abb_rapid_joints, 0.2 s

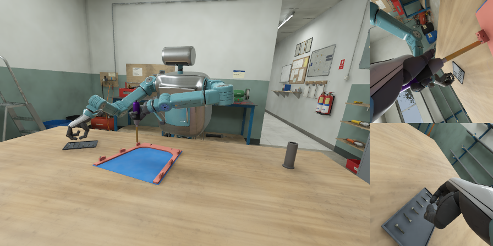R joints 56 31 -31 87 15 -86 58, 658 -318 31, 6 6 -100, 82 -58 1, 0, tips 18 37 106, 18 57 108, 6 43 74. L joints 99 29 -98 100 122 -13 -117, 560 -81 161, 71 -59 -38, 65 76 4, 0, tips 65 -96 79, 21 -30 75, 5 -27 62. Torso joints 190. Base. Camera 1193 523 353, -89 -39 -24, -41 91 4
T_ROB_R: MoveAbsJ [55.9,30.6,-30.9,86.5,15.0,-86.4,58.2], vmax, fine, tool0;
T_ROB_R: g_MoveTo 0.0;
T_ROB_R: Set_thumb [17.5,36.6,106.2];
T_ROB_R: Set_index [18.4,57.4,107.7];
T_ROB_R: Set_middle [6.3,42.9,73.6];
T_ROB_L: MoveAbsJ [99.4,28.8,-98.0,99.8,121.6,-12.6,-116.9], vmax, fine, tool0;
T_ROB_L: g_MoveTo 0.0;
T_ROB_L: Set_thumb [65.4,-95.9,78.7];
T_ROB_L: Set_index [20.5,-29.9,74.9];
T_ROB_L: Set_middle [4.9,-27.4,61.6];
Set_torso [190.1];
Set_base [0.0,0.0,0.0];

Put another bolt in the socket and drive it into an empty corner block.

T_ROB_R: MoveAbsJ [56.0,30.5,-30.9,86.4,15.0,-86.4,58.1], vmax, fine, tool0;
T_ROB_R: Set_thumb [17.1,37.2,105.9];
T_ROB_R: Set_index [18.1,57.2,107.6];
T_ROB_R: Set_middle [6.3,43.1,73.3];
T_ROB_L: MoveAbsJ [98.8,29.1,-98.1,100.3,121.3,-12.1,-117.2], vmax, fine, tool0;
T_ROB_L: g_MoveTo 0.5;
T_ROB_L: Set_thumb [64.6,-95.4,80.1];
T_ROB_L: Set_index [21.4,-30.3,68.0];
T_ROB_L: Set_middle [5.5,-32.3,57.4];
Set_base [-0.1,0.0,0.0];
